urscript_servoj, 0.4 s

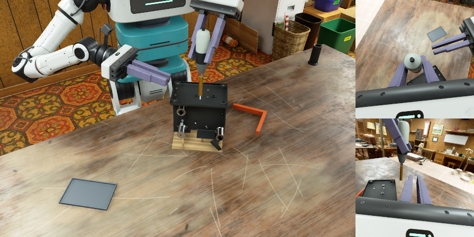R joints 16 51 -17 133 -123 36 5, 499 -109 309, 70 70 -16, 70 -71 0, 12. L joints 102 26 -73 92 92 -77 17, 533 -17 376, 35 -46 -81, -80 -61 0, 37. Torso joints 348. Base. Camera 1245 -359 798, -73 28 -63, 37 93 -1
servoj([0.2717, 0.8892, -0.2905, 2.3237, -2.1392, 0.6228, 0.0834]) # right
rq_move(232) # right
servoj([1.7726, 0.4497, -1.2787, 1.6126, 1.5996, -1.3405, 0.2938]) # left
rq_move(182) # left
set_torso([0.348])
set_base([0.000, 0.000, 0.0000])

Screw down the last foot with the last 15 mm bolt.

servoj([0.2888, 0.9036, -0.2979, 2.3252, -2.1364, 0.6189, 0.1010]) # right
servoj([1.7181, 0.6477, -1.2678, 1.7066, 1.6395, -1.3325, 0.1806]) # left
rq_move(202) # left
set_torso([0.349])
set_base([0.000, 0.000, -0.0004])
